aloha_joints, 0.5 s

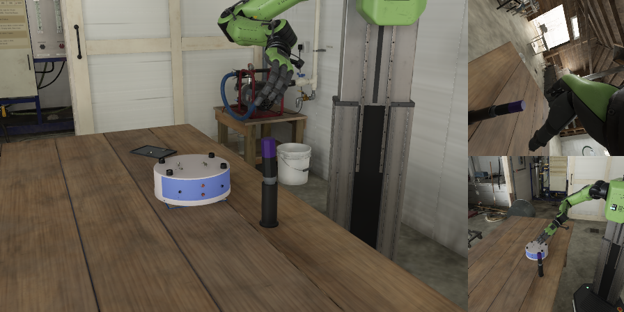R joints -26 60 133 -49 24, 437 -344 300, 43 -42 -80, 88 41 26, 96, tips 15 -13 123, 21 104 125, 4 106 125, -12 107 122. Torso joints 841. Base. Camera 1520 -295 508, -95 -11 -31, -12 99 -1
[-0.451, 1.053, 2.323, -0.857, 0.427, 1.00, 0.015, -0.013, 0.123, 0.021, 0.104, 0.125, 0.004, 0.106, 0.125, -0.012, 0.107, 0.122, 0.841, 0.000, 0.000, 0.000]

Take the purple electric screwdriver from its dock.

[-0.501, 0.796, 2.227, -0.548, -0.102, 1.00, 0.015, -0.012, 0.123, 0.021, 0.106, 0.124, 0.004, 0.106, 0.125, -0.012, 0.107, 0.122, 0.841, 0.000, 0.000, 0.000]
